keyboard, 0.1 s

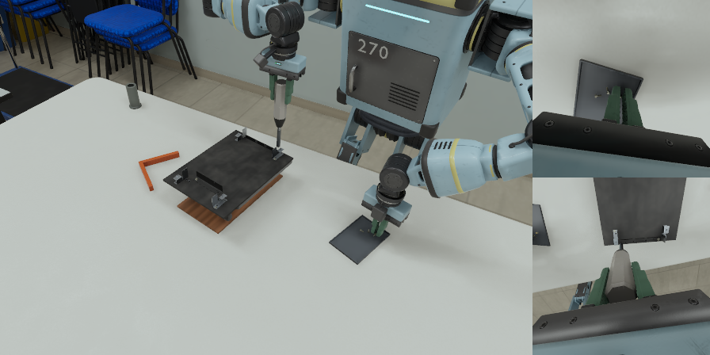R 54 542 933, 0 100 0, -87 0 49, 33. L 324 803 688, -1 100 0, 73 0 -68, 6. Base. Camera 826, 2 67 74, 100 -3 0

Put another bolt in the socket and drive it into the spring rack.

R> x32 L> f2 s1 e1 x5
